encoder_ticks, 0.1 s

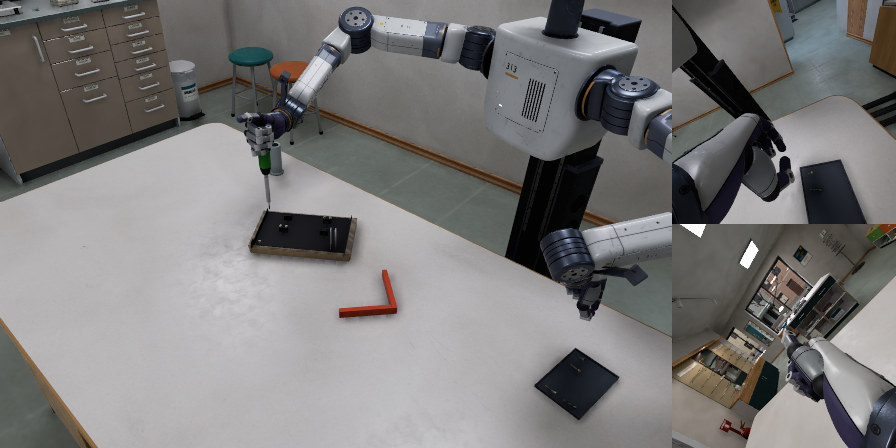R joints 98 48 -126 78 72 36 117, 714 -193 328, 19 98 5, 98 -19 4, 0, tips 54 100 78, 23 34 62, 5 29 64, -11 31 69, -28 42 75. L joints 76 75 -94 105 104 -107 -123, 326 429 121, -9 22 -97, 93 37 0, 1, tips 17 -35 106, 19 -59 108, 6 -43 74, -10 -40 66, -21 -39 60. Torso joints 682. Base. Camera 1120 784 856, -41 -69 -59, -86 51 0
3167,2592,611,2931,2868,2453,3383,0,54,100,78,23,34,62,5,29,64,-11,31,69,-28,42,75,2918,2905,976,3239,3231,831,648,1,17,-35,106,19,-59,108,6,-43,74,-10,-40,66,-21,-39,60,682,0,0,2048

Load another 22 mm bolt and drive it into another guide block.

3169,2593,608,2929,2863,2454,3388,0,54,100,78,22,35,61,5,32,59,-11,33,66,-28,42,74,2919,2905,976,3243,3231,831,653,1,18,-36,105,19,-59,108,6,-44,74,-10,-40,67,-21,-39,59,682,-13,40,1992
